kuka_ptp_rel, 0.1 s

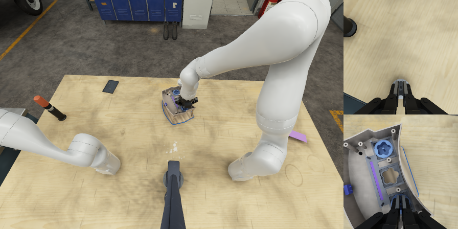R joints 52 26 8 116 7 29 -44, 387 -51 116, 20 3 -98, 12 -99 0, 3. L joints -83 47 -1 91 -7 53 153, 155 787 39, 9 -19 -98, -91 -41 0, 8. Camera -93 3 810, 51 2 -86, 5 -100 0

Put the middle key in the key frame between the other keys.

R: GRIP(0.0)
L: GRIP(3.1)
